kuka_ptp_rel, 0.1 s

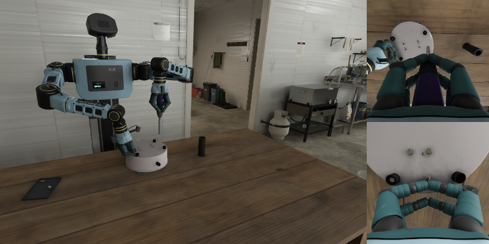R joints 73 13 -94 77 -98 69 -125, 474 35 843, -3 19 -98, 99 16 0, 0, tips 19 -5 108, 19 6 108, -19 6 108, -19 -6 108. L joints 84 56 -72 113 -88 103 148, 434 212 1047, 0 -2 -100, -2 100 -2, 0, tips 19 7 128, 19 -7 128, -19 -9 129, -19 11 130. Torso joints 718. Base. Camera 1443 -146 1320, -86 42 -30, 43 90 2

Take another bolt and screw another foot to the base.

R: PTP_REL {A1 0.12, A2 0.04, A3 0.07, A4 0.14, A5 0.07, A6 0.13, A7 0.07}
